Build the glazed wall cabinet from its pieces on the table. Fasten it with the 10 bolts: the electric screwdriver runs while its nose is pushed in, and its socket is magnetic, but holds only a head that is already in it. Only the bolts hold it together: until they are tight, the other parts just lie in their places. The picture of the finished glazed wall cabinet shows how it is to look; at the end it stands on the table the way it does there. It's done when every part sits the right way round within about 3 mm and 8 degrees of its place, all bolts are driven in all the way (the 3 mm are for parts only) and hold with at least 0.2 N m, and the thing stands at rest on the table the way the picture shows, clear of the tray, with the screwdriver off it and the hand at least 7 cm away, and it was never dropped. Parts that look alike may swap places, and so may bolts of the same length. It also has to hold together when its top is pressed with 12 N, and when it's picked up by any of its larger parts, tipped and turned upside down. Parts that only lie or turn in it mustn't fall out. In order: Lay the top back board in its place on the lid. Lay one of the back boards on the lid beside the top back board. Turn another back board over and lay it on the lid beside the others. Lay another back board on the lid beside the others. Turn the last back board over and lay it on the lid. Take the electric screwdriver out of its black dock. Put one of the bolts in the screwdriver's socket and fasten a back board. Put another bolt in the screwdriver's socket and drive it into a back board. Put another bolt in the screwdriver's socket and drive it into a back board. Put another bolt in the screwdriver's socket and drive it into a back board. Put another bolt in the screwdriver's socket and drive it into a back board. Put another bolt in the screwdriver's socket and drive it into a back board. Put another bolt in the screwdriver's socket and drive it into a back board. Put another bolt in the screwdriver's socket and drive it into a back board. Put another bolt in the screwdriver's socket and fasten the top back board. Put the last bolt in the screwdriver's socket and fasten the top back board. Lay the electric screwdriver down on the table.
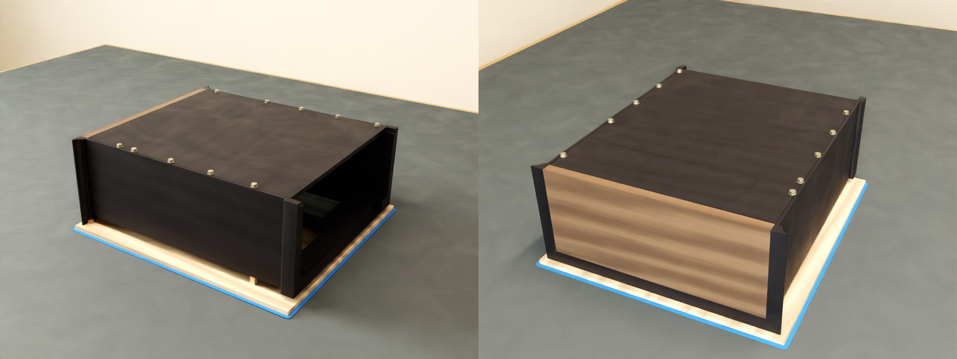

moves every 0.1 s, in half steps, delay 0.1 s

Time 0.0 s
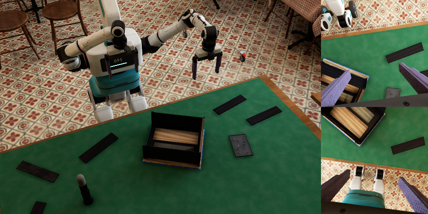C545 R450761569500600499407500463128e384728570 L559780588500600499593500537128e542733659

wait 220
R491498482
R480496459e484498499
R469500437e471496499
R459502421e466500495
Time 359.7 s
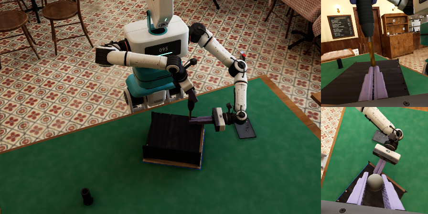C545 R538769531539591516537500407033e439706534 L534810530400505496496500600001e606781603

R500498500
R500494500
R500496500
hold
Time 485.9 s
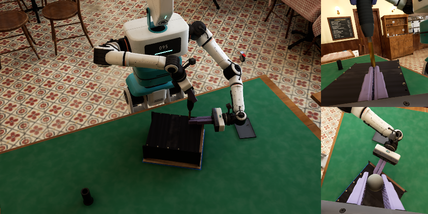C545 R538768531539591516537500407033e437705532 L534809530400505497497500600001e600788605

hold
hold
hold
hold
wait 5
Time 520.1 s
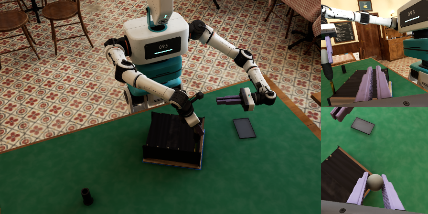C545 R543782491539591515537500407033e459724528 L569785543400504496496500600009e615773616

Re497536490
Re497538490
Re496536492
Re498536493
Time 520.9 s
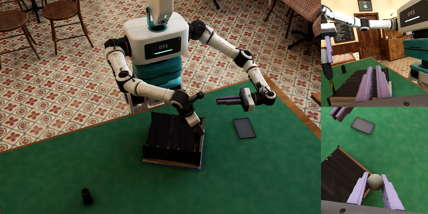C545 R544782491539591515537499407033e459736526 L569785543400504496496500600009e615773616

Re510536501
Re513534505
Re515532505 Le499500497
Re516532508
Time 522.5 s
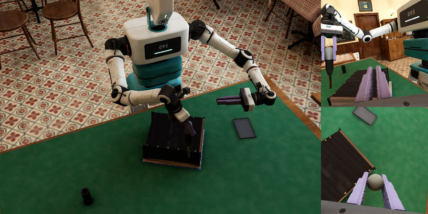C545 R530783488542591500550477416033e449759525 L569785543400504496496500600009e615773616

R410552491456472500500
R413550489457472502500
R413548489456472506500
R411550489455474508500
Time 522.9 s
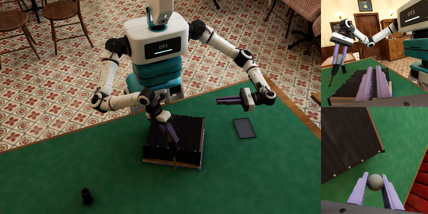C545 R511795485545587478565451442033e422773530 L569785543400504496496500600009e615773616

R410548486456474511500e393526559
R410546486456476512500
R409546488454478516500
R408546490456480519500
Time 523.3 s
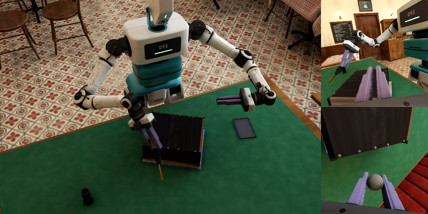C545 R491806482545578457577442475033e397778543 L569785543400504496496500600009e615773616

R410548491456480519500
R410548491455482521500
R409546488456484523500
R417540489458484524500
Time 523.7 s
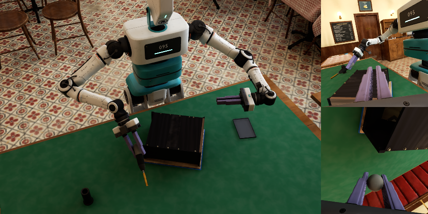C545 R470817480542566438587451508033e376771559 L569785543400504496496500600009e615773616

R447528495471486518500e476508551
R465516499483494511500e495556559
R466514495487500508500e501564559
R468512493485498508500e505554554
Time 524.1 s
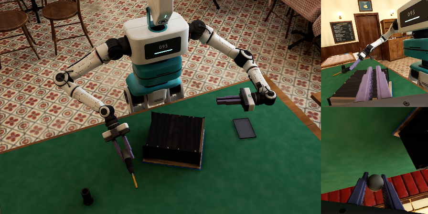C545 R457824479541557429591467526033e370771571 L569785543400504496496500600009e615773616

R470510496487498508500e507550553
R472510497487498508500e510546550
R472512497485498508500e514544551
R453526497476496515500e527562577
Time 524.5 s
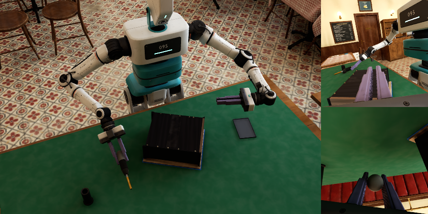C545 R450827478539552424592476531033e371782582 L569785543400504496496500600009e615774616

R432538496467494523500
R439542498471496522500
R465540499480498516500
R484542497489500509500
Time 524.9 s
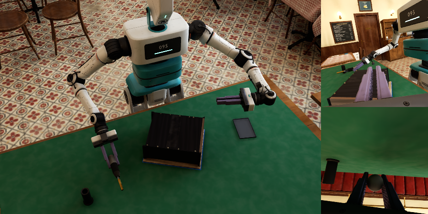C545 R438835478536541416593495537033e377793598 L569785543400504496496500600009e615773616

R493542496e529528508
R497534497
R501522498
R500514500
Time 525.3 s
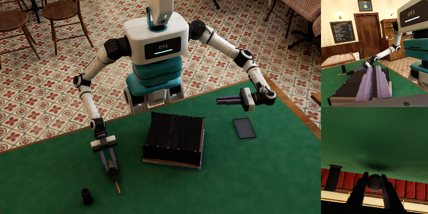C545 R435844477534538414593501537033e383799601 L569785543400504496496500600009e615773616

R498510499e508508503
R500504500
hold
hold
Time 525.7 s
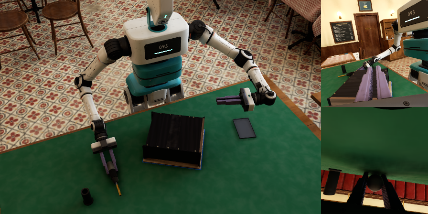C545 R435847477534538414593501538033e384801601 L569785543400504496496500600009e615773616

hold
hold
R500500500498500499523
hold
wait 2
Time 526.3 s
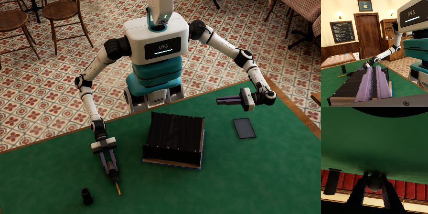C545 R435847477534538414593501537033e385801601 L569785543400504496496500600009e615773616

hold
hold
R497498501
R497478501e499498508
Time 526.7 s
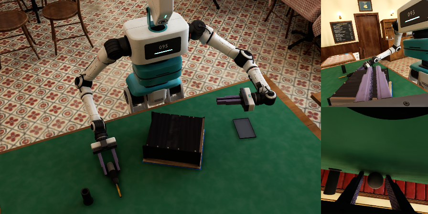C545 R435847477534538414593501537056e385801601 L569785543400504496496500600009e615773616

R499454504e501500517
R497442514e499498527
R492438525e498496537
R486434542e493486551
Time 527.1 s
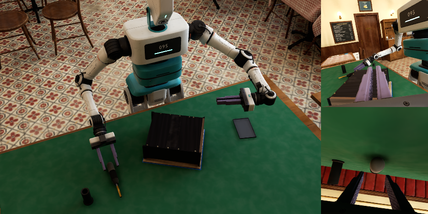C545 R434836479534538414593501537056e385800605 L569785543400504496496500600009e615773616

R479434556
R480444552
R486458540
R495478521
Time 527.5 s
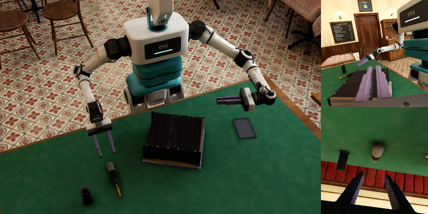C545 R430823490534538414593501537056e381795617 L569785543400504496496500600009e615773616

hold
hold
hold
hold
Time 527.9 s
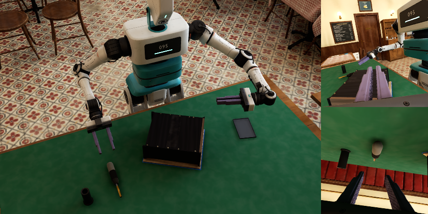C545 R430821491534538414593501537056e381793620 L569785543400504496496500600009e615773616

hold
hold
hold
hold
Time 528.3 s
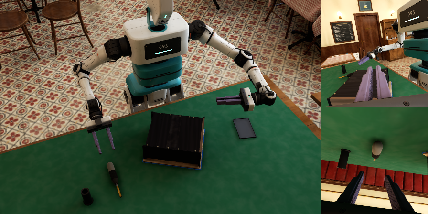C545 R430821491534538414593501537056e381793620 L569785543400504496496500600009e615773616

hold
hold
hold
hold
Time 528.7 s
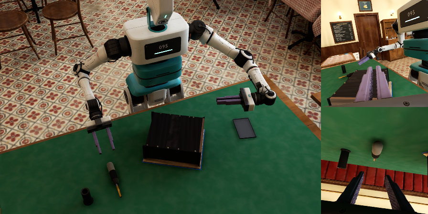C545 R430821491534538414593501537056e381793620 L569785543400504496496500600009e615773616

done
